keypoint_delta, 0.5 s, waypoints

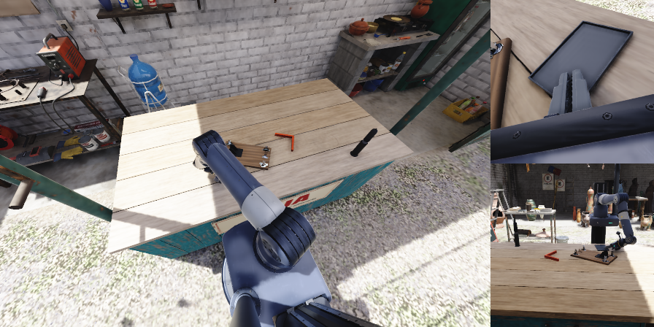R -47 824 455, 86 45 -24, -27 0 -96, 5. Base. Camera 1604, 0 82 57, 100 0 0

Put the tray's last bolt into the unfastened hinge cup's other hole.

R503407538482528502486528511 B500500500
